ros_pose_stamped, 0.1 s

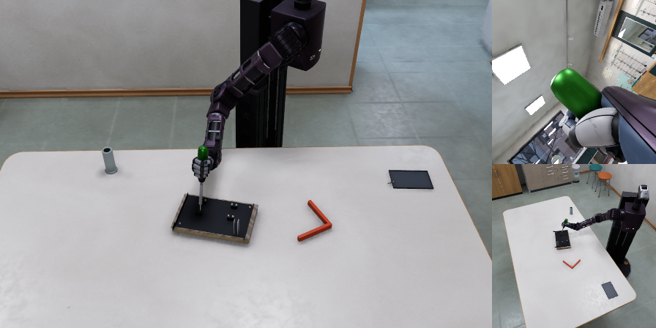R 86 -663 231, 86 -40 32, -50 -80 34, 0, tips 29 54 86, 17 31 58, 5 30 57, -8 26 54, -18 26 52. Base. Camera 819 -1646 1328, -39 64 -66, 85 53 1
pose: {position: {x: 0.0864, y: -0.6634, z: 0.2311}, orientation: {x: 0.581, y: -0.021, z: 0.749, w: 0.318}}
gripper: {position: 0.0000}
thumb: {thumb_x: 0.0295, thumb_y: 0.0538, thumb_z: 0.0863}
index: {index_x: 0.0168, index_y: 0.0309, index_z: 0.0575}
middle: {middle_x: 0.0048, middle_y: 0.0296, middle_z: 0.0573}
ring: {ring_x: -0.0078, ring_y: 0.0264, ring_z: 0.0537}
little: {little_x: -0.0183, little_y: 0.0257, little_z: 0.0515}
base: {forward: 0.0000, left: 0.0000, turn_left: 0.000}

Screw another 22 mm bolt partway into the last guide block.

pose: {position: {x: 0.0849, y: -0.6639, z: 0.2283}, orientation: {x: 0.583, y: -0.027, z: 0.747, w: 0.318}}
thumb: {thumb_x: 0.0287, thumb_y: 0.0552, thumb_z: 0.0846}
index: {index_x: 0.0168, index_y: 0.0389, index_z: 0.0456}
middle: {middle_x: 0.0044, middle_y: 0.0396, middle_z: 0.0505}
ring: {ring_x: -0.0091, ring_y: 0.0365, ring_z: 0.0466}
little: {little_x: -0.0180, little_y: 0.0335, little_z: 0.0400}
